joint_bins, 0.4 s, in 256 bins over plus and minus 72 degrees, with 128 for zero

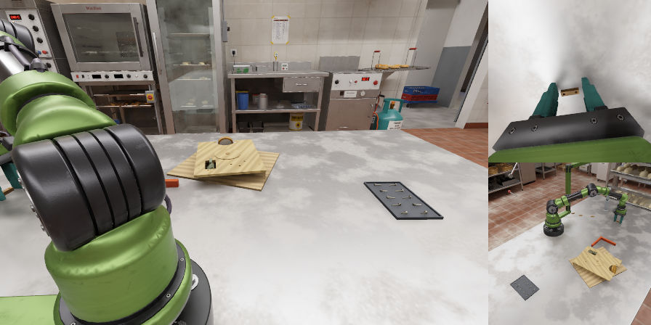R joints -46 63 18 53 -40 78 -49, 339 470 12, 0 0 -100, -100 2 0, 46. Camera -174 -122 314, 90 -2 -43, -3 -100 -1

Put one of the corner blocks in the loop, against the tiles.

128 128 128 128 128 128 127 111
